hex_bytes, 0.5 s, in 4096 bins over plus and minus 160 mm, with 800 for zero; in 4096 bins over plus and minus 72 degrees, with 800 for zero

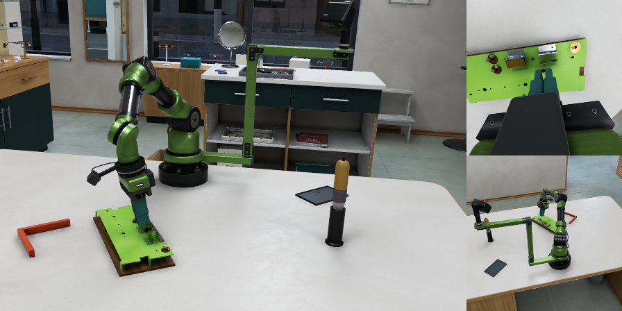R -200 525 1104, 17 98 7, 47 -2 -89, 6. Camera 612, 1 31 95, 100 -4 0

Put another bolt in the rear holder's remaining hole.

78D7F2967813816829FFF
